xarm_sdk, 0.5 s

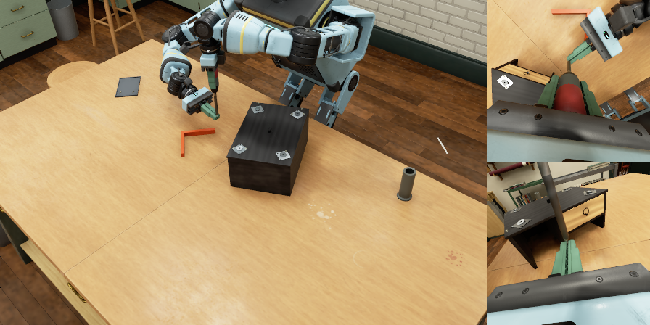R 524 28 123, 0 97 -25, 100 0 0, 2. L 523 41 272, 0 0 -100, -81 -59 0, 36. Base. Camera 1449 1183 1210, -50 -55 -67, -70 71 -6
right.set_servo_cartesian([524.2, 28.1, 122.8, 179.7, -75.7, 90.1])
right.set_gripper_position(12)
left.set_servo_cartesian([522.6, 41.1, 272.5, -179.8, 0.1, -53.6])
left.set_gripper_position(278)
base.move(0.0, 0.0, 0.0)

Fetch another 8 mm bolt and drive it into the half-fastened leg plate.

right.set_servo_cartesian([524.0, 28.0, 123.6, 179.3, -76.1, 90.6])
right.set_gripper_position(0)
left.set_servo_cartesian([522.1, 39.0, 272.9, -179.8, 0.1, -14.4])
left.set_gripper_position(7)
